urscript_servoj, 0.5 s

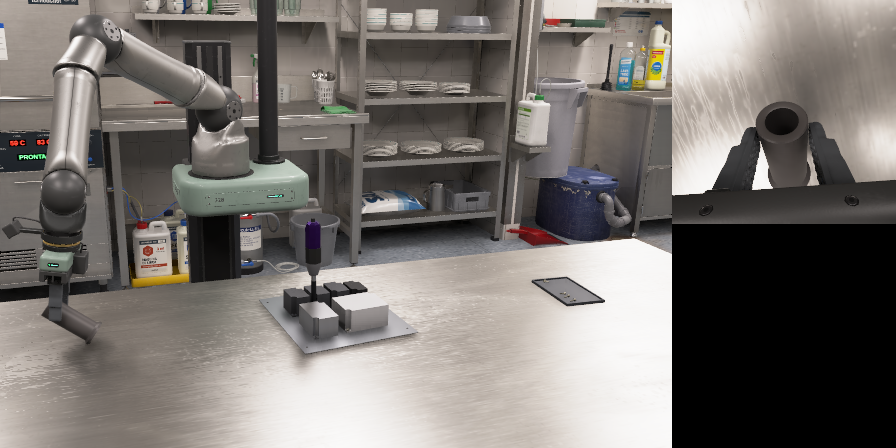R joints 57 58 28 90 -49 42 -82, 485 -382 72, -2 -13 -99, -98 19 0, 41. Torso joints 583. Base. Camera 1755 -285 595, -90 31 -29, 32 95 2
servoj([0.9980, 1.0181, 0.4886, 1.5703, -0.8469, 0.7315, -1.4288])
rq_move(161)
set_torso([0.583])
set_base([0.000, 0.000, 0.0000])

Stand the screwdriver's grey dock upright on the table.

servoj([0.6111, 0.9144, 0.1807, 1.7249, -1.1427, 0.7009, -0.9039])
rq_move(184)
set_base([0.000, 0.000, 0.0004])
